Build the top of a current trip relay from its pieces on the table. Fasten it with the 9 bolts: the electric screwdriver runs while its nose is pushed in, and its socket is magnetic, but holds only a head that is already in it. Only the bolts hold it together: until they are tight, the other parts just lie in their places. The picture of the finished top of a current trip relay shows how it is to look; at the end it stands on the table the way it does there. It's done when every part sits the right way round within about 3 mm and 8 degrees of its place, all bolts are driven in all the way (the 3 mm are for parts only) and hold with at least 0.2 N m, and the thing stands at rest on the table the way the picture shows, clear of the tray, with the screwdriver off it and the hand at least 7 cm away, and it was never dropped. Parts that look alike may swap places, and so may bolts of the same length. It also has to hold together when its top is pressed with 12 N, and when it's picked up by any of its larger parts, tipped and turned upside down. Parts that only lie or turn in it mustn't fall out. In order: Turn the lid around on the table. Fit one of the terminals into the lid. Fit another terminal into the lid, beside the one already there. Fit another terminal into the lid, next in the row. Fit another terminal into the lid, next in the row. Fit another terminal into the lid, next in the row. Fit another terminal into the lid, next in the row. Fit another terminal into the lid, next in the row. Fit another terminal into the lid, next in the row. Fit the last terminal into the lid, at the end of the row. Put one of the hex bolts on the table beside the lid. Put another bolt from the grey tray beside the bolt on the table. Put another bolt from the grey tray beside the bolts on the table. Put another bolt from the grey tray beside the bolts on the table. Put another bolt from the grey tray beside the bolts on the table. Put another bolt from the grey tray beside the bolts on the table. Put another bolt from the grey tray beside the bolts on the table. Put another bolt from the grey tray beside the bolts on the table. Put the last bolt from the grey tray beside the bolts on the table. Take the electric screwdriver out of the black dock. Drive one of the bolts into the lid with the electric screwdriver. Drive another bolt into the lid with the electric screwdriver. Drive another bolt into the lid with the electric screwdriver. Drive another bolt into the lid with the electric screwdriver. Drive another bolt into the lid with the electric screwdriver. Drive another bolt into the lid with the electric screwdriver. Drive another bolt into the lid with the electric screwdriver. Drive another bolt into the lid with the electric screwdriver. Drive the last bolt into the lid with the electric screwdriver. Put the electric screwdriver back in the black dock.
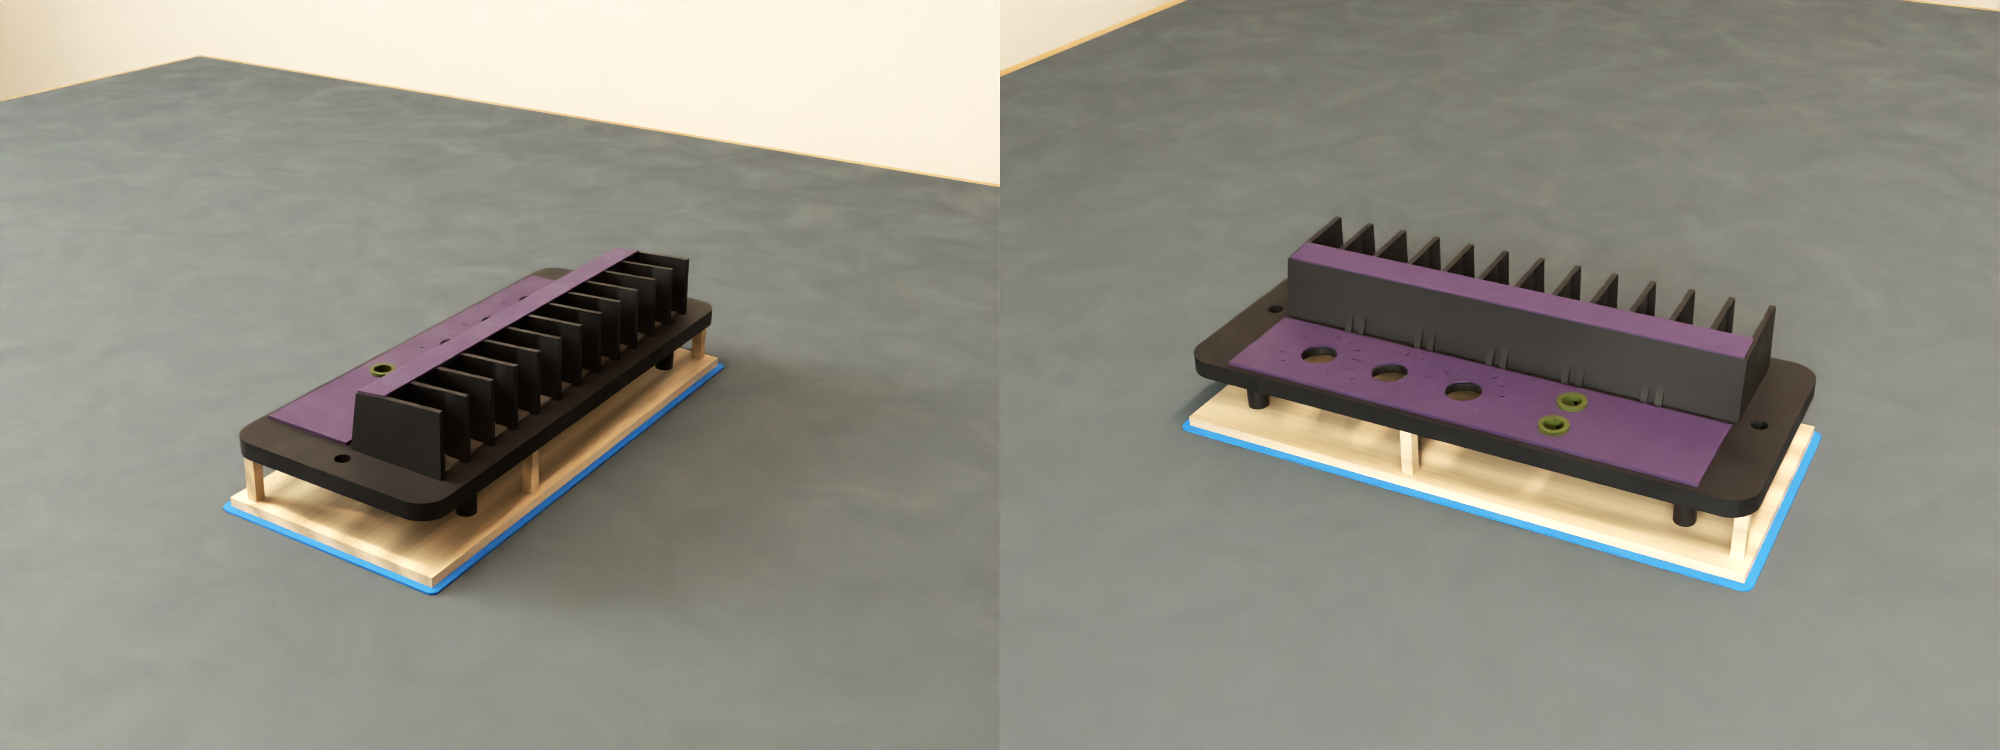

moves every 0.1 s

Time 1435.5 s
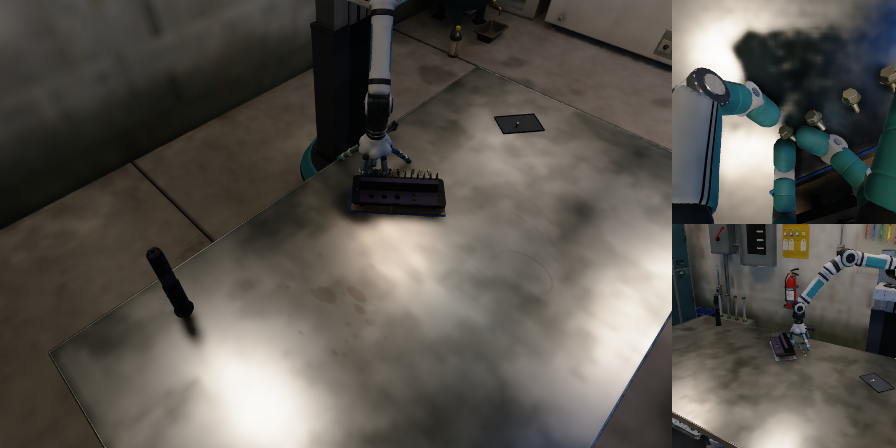C549 R528742514500600503493503400019t500481632i613463629m510514632r490514632l389464631e532607584

Ri499500500r498502501l498499498
Ri499500501m501502501
hold
Rm501501501
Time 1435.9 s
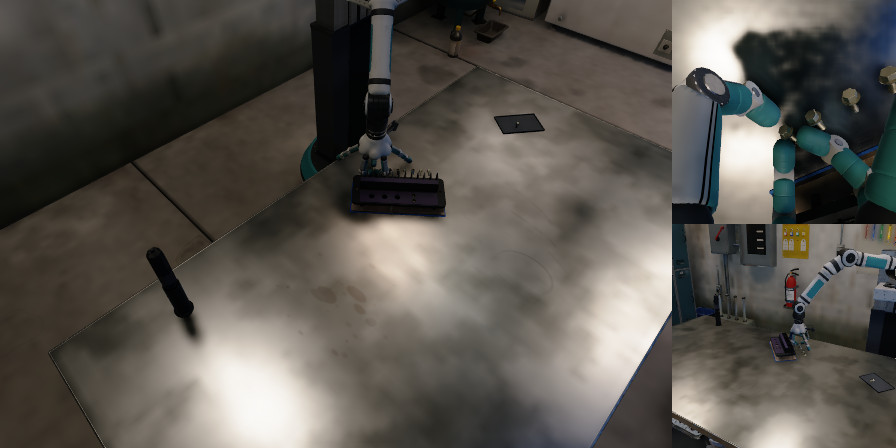C549 R528742514500600503493503400021t500481632i614463628m511515632r489515632l387463629e532607584

Rr499501501
Rm501501501
hold
hold
Rm502501501
hold
hold
hold
Rm501501502r499501502
hold
hold
hold
Rm501502501
hold
Rr499501501
hold
Rm500501501
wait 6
Rr500501500
hold
Rm500501500
hold
hold
hold
hold
Rr500500501
hold
hold
hold
hold
Rm499501501
hold
hold
hold
hold
Rm500500501
hold
hold
hold
Rm501500500
hold
hold
hold
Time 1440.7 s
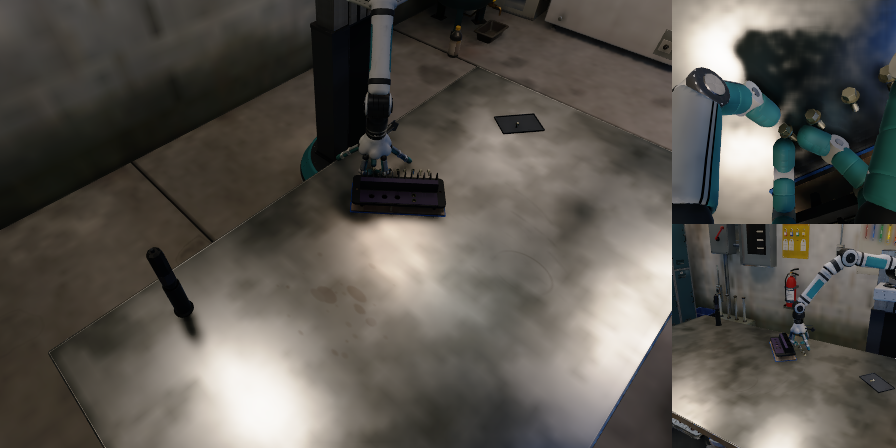C549 R528741514500600503493503400021t500481632i613463629m511515633r489515633l387463629e532607584

Rr500501500
hold
hold
hold
hold
hold
hold
Rm500499500
hold
hold
hold
Rr500500501
hold
hold
hold
hold
hold
Rm500501500
hold
Rr499500500
hold
hold
hold
hold
hold
hold
hold
Rm501500501r500500501
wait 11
R500498502
R500497502
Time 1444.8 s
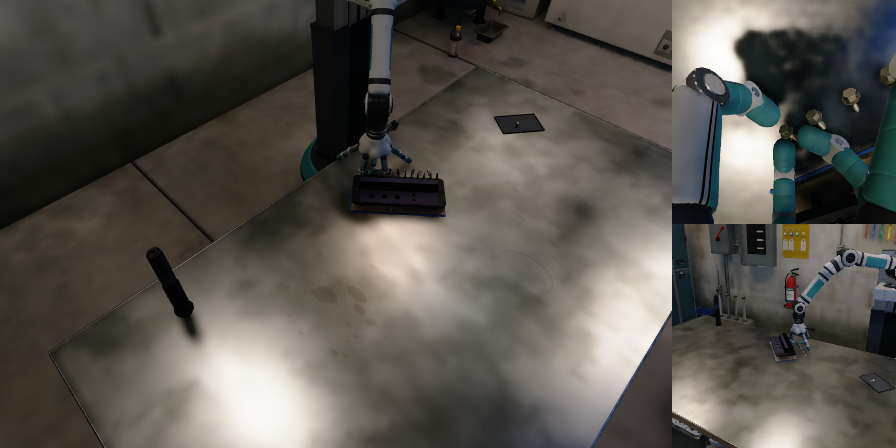C549 R528741514500600503493503400021t500481632i613463629m511515633r489515633l387463629e532606584

R500493501
R500489500
R504485503r500500499
R511483508500501500500m500500499
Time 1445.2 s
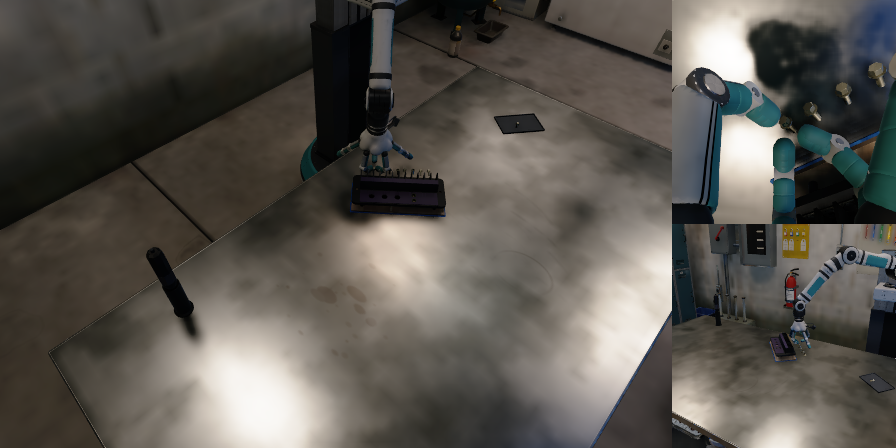C549 R529737515500600503493503400021t500481632i613463629m511515633r489515633l387463629e532603585

R523485514500503500500
R535489517500505500500t500499500m500501500r499501500
R544494519500505500500t500498500
R548497520500505500500
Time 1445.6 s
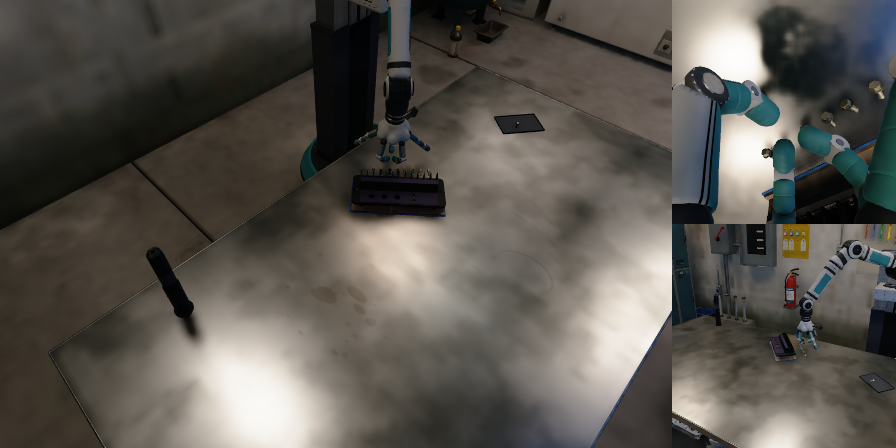C549 R544733522500600503486503401023t500480632i613463629m511516633r488516633l387463629e539595587

R550500522500505500500t500499500m501501500
R551501523499504500500
R551502523499504500500
R549502522500504500500t500499500m501501500r499501500
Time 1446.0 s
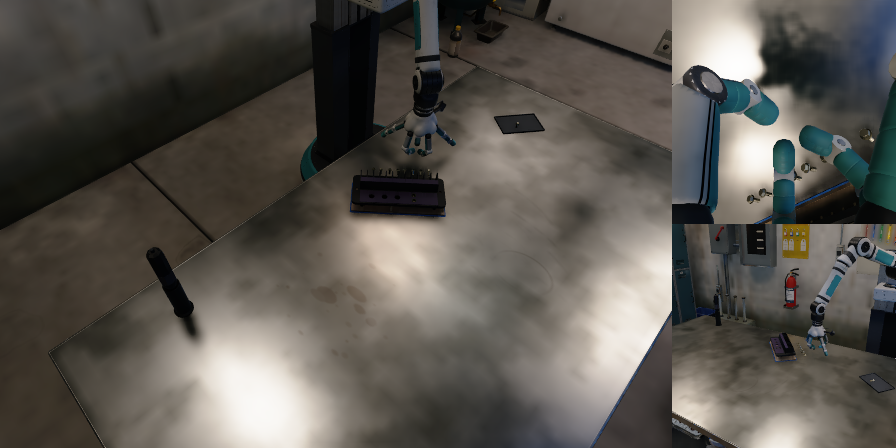C549 R566734532500600502480502402024t500480632i613463629m512516633r488516633l387463629e552591590

R549502521500505499500m501501500r499502500
R550501520500505499500
R550500520500504500500t500499500
R550500521500504500500
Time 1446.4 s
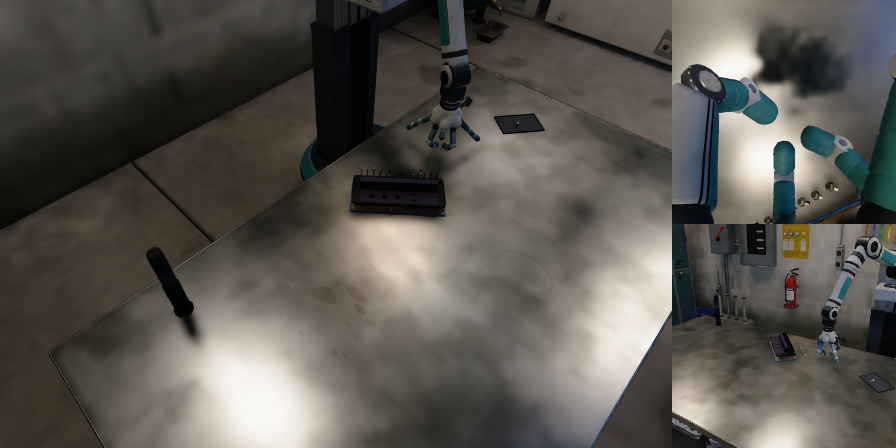C549 R584735539500600502474502403027t500479633i613463629m513517633r487518633l387463629e564590594

R550499522499504499500
R549498522499505499500t500499500m501501500r499501500
R549498521500505500500m501502500
R549500521500504500500t500499500
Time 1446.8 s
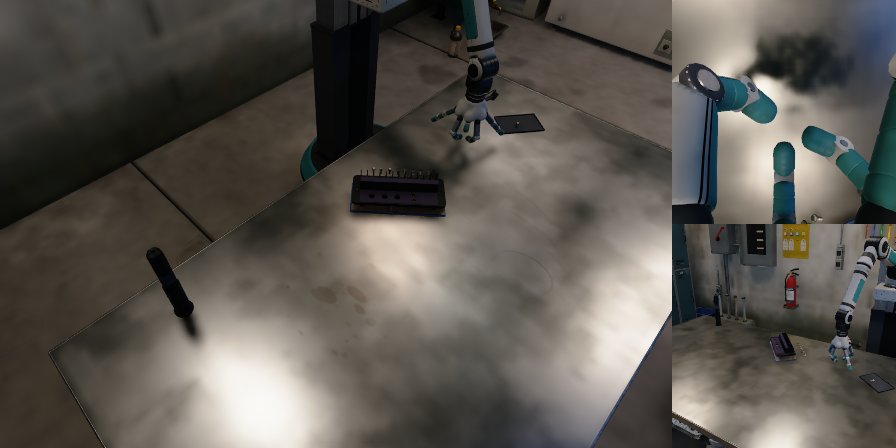C549 R608735550499600501467501406029t500477633i613463629m513518633r487519633l387463629e576589600

R549500522500504499500t500497500m501502500r499502500
R549499522500504499500
R549499521500504500500t500498500r499501500
R548499521500505500500
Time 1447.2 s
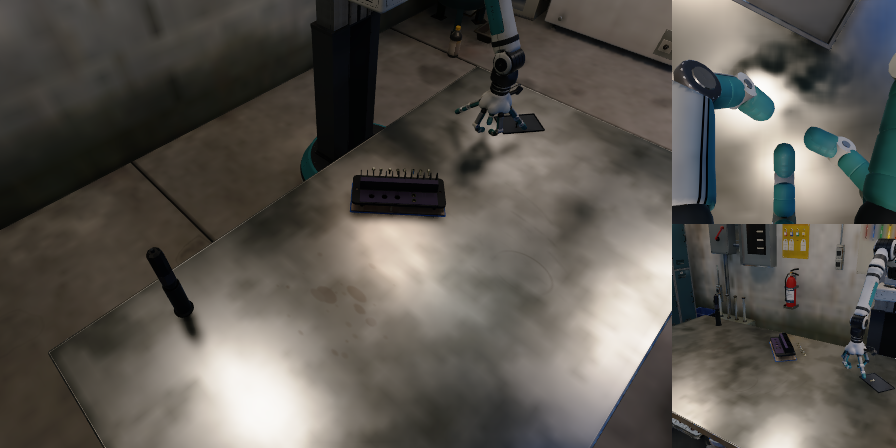C549 R627735558499600501462501408033t500475633i613463629m514520633r486520633l387463629e588592606

R548499520499505499500
R548499520499504499500
R544501520500504500500
R540502517500504500500
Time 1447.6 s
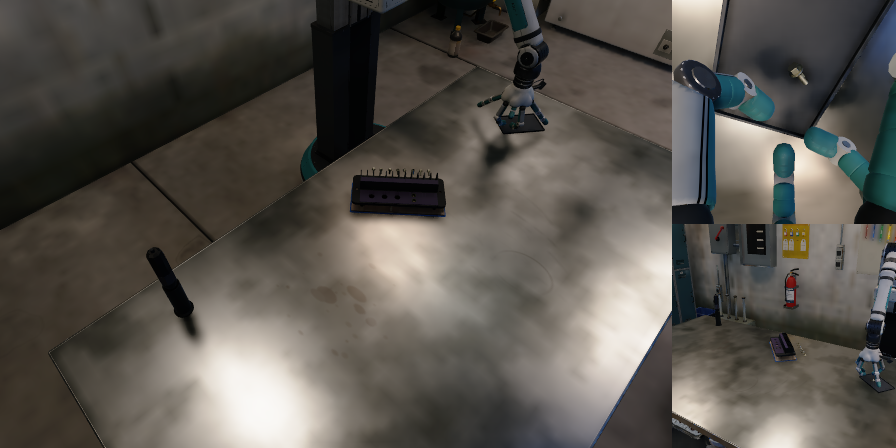C549 R649736568499600500455499411033t500475633i613463629m514520633r486520633l387463629e598596613

R529501513500503499500
R519499508
R508499504
hold
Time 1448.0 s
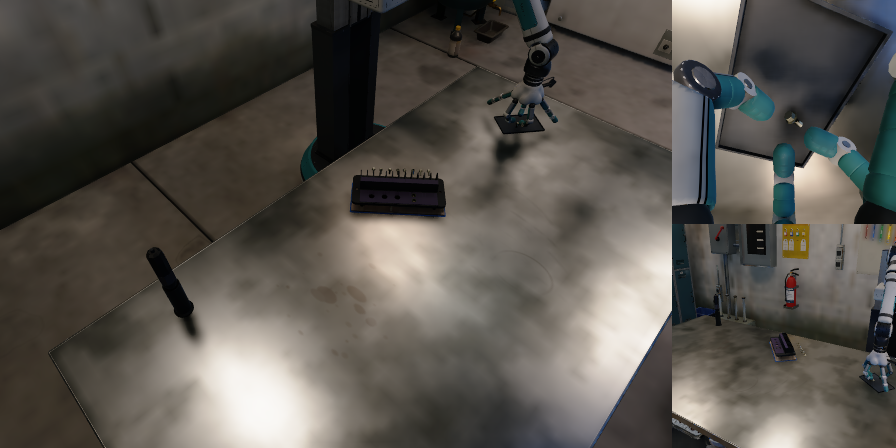C549 R656736571499600500453500412033t500475633i613463629m514520633r486520633l387463629e602599616

R499499500
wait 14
Rt500503500m498498500r502498500
R499501499500499500500t500501499m499499499r501499499
R499503498500497500500t500503498i498501502m498497498r502497498l504501504
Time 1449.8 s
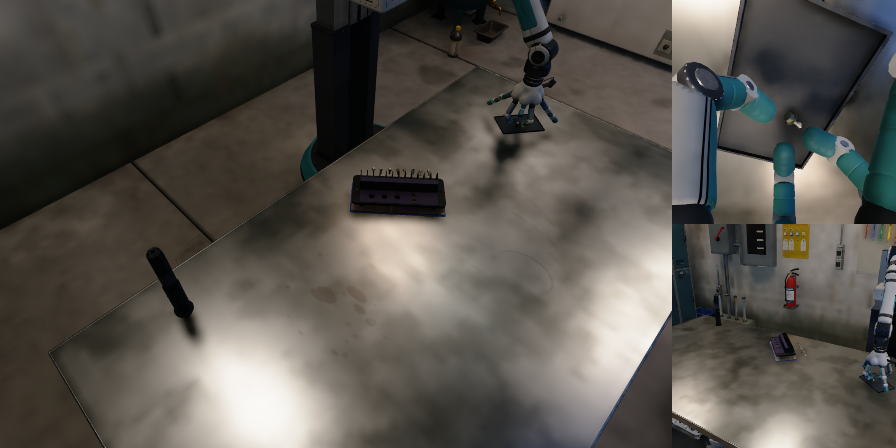C549 R656737571500600500454500411030t500477632i613463629m513519632r487519632l387463629e602600616

R498505497500495500500t500504498i494502505m498497498r502497498l506502505
R499506496500495500500i493503506l506502505
R499508498500497500500i494502505l506502505
R499508500i494502505m499499500r501499500l506502505
